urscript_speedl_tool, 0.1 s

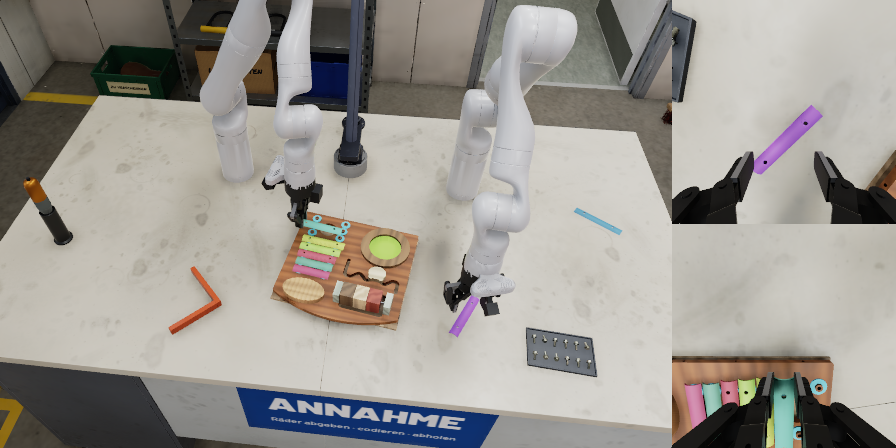R -90 1029 925, -3 100 1, 28 0 96, 21. L 307 1047 674, 0 100 0, -99 0 -16, 64. Camera 1103, 0 75 66, 100 0 0

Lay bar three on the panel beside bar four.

speedl(in_tool([0.000, 0.003, 0.008, 0.00, 0.00, 0.00]), a=5) # right
rq_move(202) # right
speedl(in_tool([0.000, 0.000, 0.000, 0.00, 0.00, 0.00]), a=5) # left
rq_move(63) # left
